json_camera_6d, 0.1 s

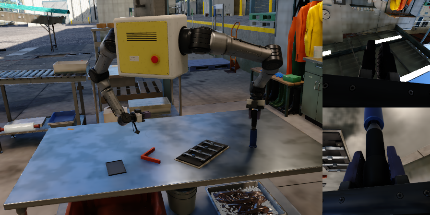R 549 56 1782, -7 99 9, 89 10 -45, 34. L -87 46 1993, 84 -17 52, -55 -23 81, 8. Base. Camera 819, -5 -95 -31
{"right": {"position": [0.549, 0.056, 1.782], "rotation": [0.459, -0.047, 0.887, 0.886, 0.102, -0.453], "gripper": 0.034}, "left": {"position": [-0.087, 0.046, 1.993], "rotation": [0.017, 0.959, 0.282, -0.545, -0.228, 0.807], "gripper": 0.008}, "base": [0.000, 0.000, 0.000]}

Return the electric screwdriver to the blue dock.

{"right": {"position": [0.550, 0.061, 1.784], "rotation": [0.460, -0.049, 0.887, 0.885, 0.102, -0.453], "gripper": 0.000}, "left": {"position": [-0.087, 0.045, 1.994], "rotation": [0.016, 0.959, 0.282, -0.544, -0.229, 0.807], "gripper": 0.009}, "base": [0.000, 0.000, 0.000]}
